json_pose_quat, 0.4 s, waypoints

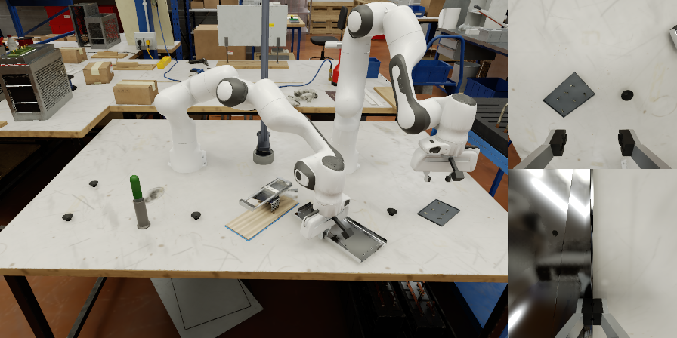R 562 199 24, 0 0 -100, 64 -77 0, 1. L 459 590 190, 0 0 -100, 0 -100 0, 58. Camera 1457 -22 805, -86 -1 -51, -2 100 0
{"right": {"position": [0.562, 0.199, 0.024], "rotation": [0.001, 0.941, 0.339, -0.002], "gripper": 0.001}, "left": {"position": [0.459, 0.590, 0.190], "rotation": [0.001, -1.000, -0.001, -0.001], "gripper": 0.058}}

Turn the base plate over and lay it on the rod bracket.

{"right": {"position": [0.545, 0.220, 0.082], "rotation": [0.220, 0.915, 0.329, 0.078], "gripper": 0.000}, "left": {"position": [0.459, 0.591, 0.190], "rotation": [0.000, -1.000, -0.002, -0.001]}}
